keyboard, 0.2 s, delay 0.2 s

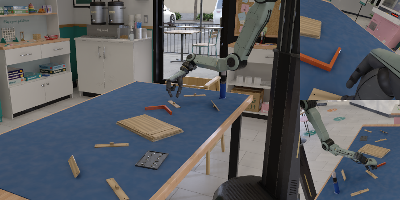R 152 573 2078, -2 97 -24, -99 -6 -14, 8, tips 19 36 149, 21 75 150, 8 53 90, -14 48 79. Base. Camera 637, 0 28 96, 100 1 0

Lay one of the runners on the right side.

> f16
